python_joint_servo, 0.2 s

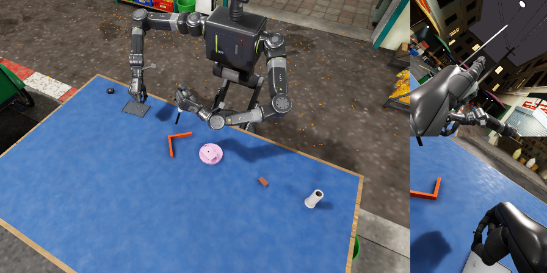R joints 75 82 -84 113 76 -35 26, 470 -320 116, 6 24 -97, 97 22 11, 0, tips 19 39 106, 19 51 108, 6 45 63, -10 43 56, -22 42 51. L joints 71 28 -75 81 16 48 143, 477 -50 353, -61 -74 27, -77 49 -40, 0, tips 65 -95 79, 22 -46 86, 5 -40 80, -11 -36 75, -29 -47 75. Torso joints 251. Base. Camera 1131 413 1065, -52 -28 -81, -46 89 -1
right.servo_j([1.318, 1.423, -1.463, 1.975, 1.332, -0.607, 0.461])
right.gripper.move(0.000)
right.move_thumb(0.019, 0.039, 0.106)
right.move_index(0.019, 0.051, 0.108)
right.move_middle(0.006, 0.045, 0.063)
right.move_ring(-0.010, 0.043, 0.056)
right.move_little(-0.022, 0.042, 0.051)
left.servo_j([1.233, 0.489, -1.302, 1.409, 0.286, 0.845, 2.495])
left.gripper.move(0.000)
left.move_thumb(0.065, -0.095, 0.079)
left.move_index(0.022, -0.046, 0.086)
left.move_middle(0.005, -0.040, 0.080)
left.move_ring(-0.011, -0.036, 0.075)
left.move_little(-0.029, -0.047, 0.075)
torso.move(0.251)
base.move(0.000, 0.000, 0.000)

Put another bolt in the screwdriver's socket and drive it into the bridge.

right.servo_j([1.300, 1.436, -1.462, 1.971, 1.394, -0.542, 0.440])
right.move_thumb(0.019, 0.044, 0.104)
right.move_index(0.020, 0.045, 0.104)
right.move_middle(0.006, 0.044, 0.063)
right.move_little(-0.021, 0.042, 0.051)
left.servo_j([1.251, 0.452, -1.319, 1.377, 0.266, 0.914, 2.507])
left.move_thumb(0.063, -0.096, 0.080)
left.move_index(0.022, -0.046, 0.082)
left.move_middle(0.005, -0.041, 0.076)
left.move_ring(-0.011, -0.037, 0.071)
left.move_little(-0.029, -0.047, 0.073)
